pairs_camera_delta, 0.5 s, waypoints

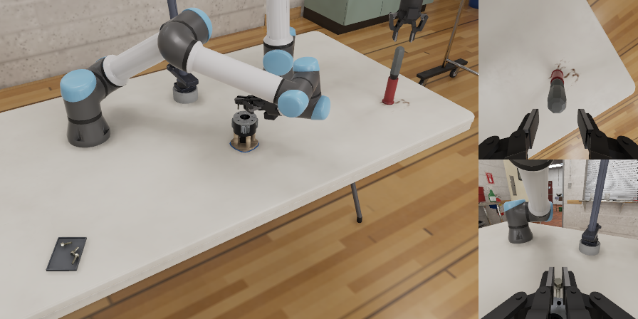R 12 -198 1589, -86 -15 49, 49 -52 70, 10. L 608 -457 1753, -1 79 61, 100 6 -6, 50. Camera 985, 1 -79 -61

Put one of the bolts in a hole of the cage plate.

R: position x=+1 y=+3 z=+3 rotation rx=+0.5 ry=+0.0 rz=+0.0 grip=-10 | L: position x=+0 y=+0 z=+0 rotation rx=-0.1 ry=+0.0 rz=+0.0
